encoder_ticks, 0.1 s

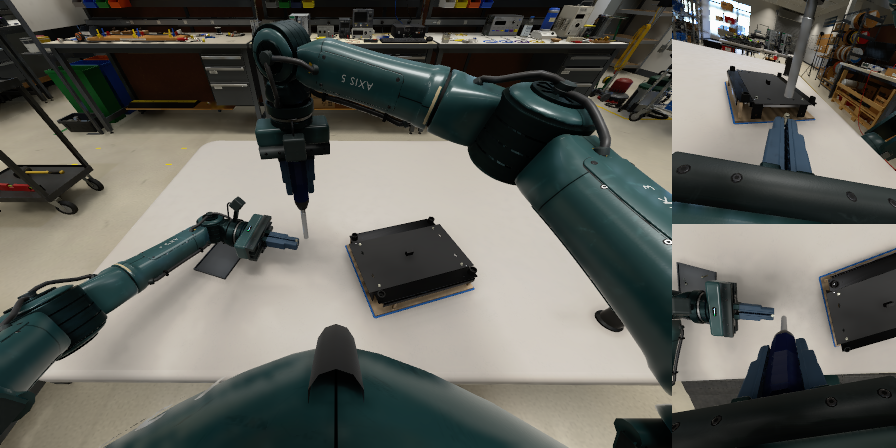R joints 97 -2 -83 66 -86 99 59, 481 68 1020, -1 0 -100, 17 -99 -1, 29. L joints 46 35 -61 60 -32 79 -106, 484 103 849, -17 -98 -7, -98 17 0, 2. Torso joints 359. Base. Head 0 45. Camera 111 0 1289, 71 0 -71, 0 -100 0
3157,2028,1108,2798,1073,3180,2721,29,2571,2445,1357,2733,1682,2945,846,2,359,0,0,2048,2048,2560

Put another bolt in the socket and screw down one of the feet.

3158,2029,1109,2800,1074,3180,2721,0,2568,2436,1355,2747,1676,2924,853,5,359,0,0,2048,2049,2560
